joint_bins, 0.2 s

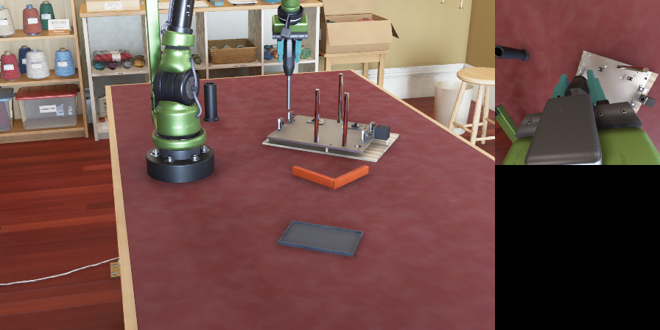R joints -51 8 -29 107 -135 -65 130, 346 236 218, 8 37 -92, 98 -22 0, 37. Camera -162 -1522 617, 20 91 -37, 98 -22 -1

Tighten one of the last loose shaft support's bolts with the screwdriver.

128 128 128 128 128 128 128 55
